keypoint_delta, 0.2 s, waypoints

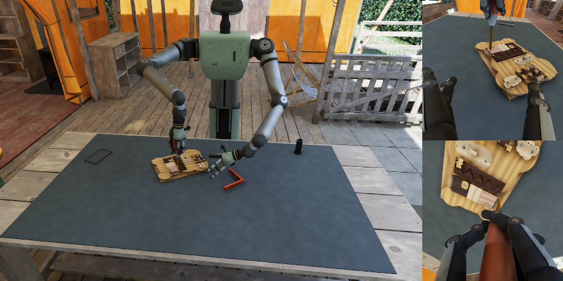R -199 819 1255, -15 99 -5, 81 9 -58, 25, tips 0 -13 143, 23 -10 142, 0 30 148, -23 -3 144. L -10 902 1244, -90 42 9, 10 0 100, 126, tips 0 76 145, 23 -102 130, 0 -74 147, -23 -102 129. Base. Camera 987, 0 52 86, 100 0 0

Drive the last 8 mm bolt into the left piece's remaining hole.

R500499500512501492488498509t500523486i500499499m500468489r500495498 Lt500500500i500499498 B500500500
